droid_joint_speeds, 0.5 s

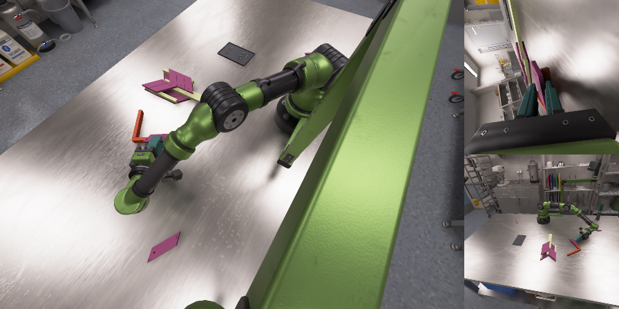R joints -64 76 3 48 -102 127 -1, 357 358 790, 51 -77 -37, -21 31 -93, 19. Camera 11 450 1282, 21 -34 -92, -85 -52 0

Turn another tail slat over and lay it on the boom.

[0.04, 0.00, 0.07, 0.02, -0.09, 0.02, 0.01, 0.93]
